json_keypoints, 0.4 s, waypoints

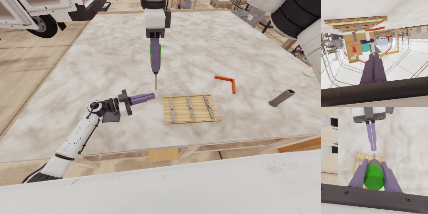R 507 -25 294, 0 2 -100, 100 -2 0, 37. L 501 -3 118, 26 -96 -7, 97 26 -2, 2. Base. Camera 142 -8 538, 56 -6 -82, -11 -99 0
{"right": {"points": [506.4, -27.6, 413.9, 478.0, -24.3, 293.8, 535.3, -25.2, 293.9]}, "left": {"points": [470.2, 112.4, 126.5, 511.7, -0.4, 117.9, 490.7, -6.1, 118.2]}, "base": [0.0, 0.0, 0.000]}

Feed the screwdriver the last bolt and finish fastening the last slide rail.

{"right": {"points": [506.1, -27.7, 415.0, 482.7, -24.5, 295.0, 529.9, -25.2, 295.0]}, "left": {"points": [472.3, 108.3, 128.3, 513.7, -4.5, 120.5, 494.2, -9.8, 120.5]}, "base": [-0.2, 0.0, 0.000]}
